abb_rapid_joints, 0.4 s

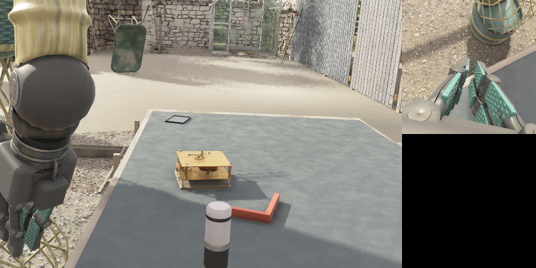R joints 121 39 -28 101 7 -38 -14, 403 -648 135, -33 29 -90, 65 76 1, 12. Torso joints 845. Camera 634 -1192 428, 1 97 -26, 100 0 5
MoveAbsJ [120.8,39.1,-28.5,101.0,6.7,-38.3,-13.6], vmax, fine, tool0;
g_MoveTo 12.0;
Set_torso [844.7];

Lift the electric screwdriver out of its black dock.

MoveAbsJ [118.9,34.9,-25.0,100.2,6.4,-39.2,-11.9], vmax, fine, tool0;
g_MoveTo 11.5;
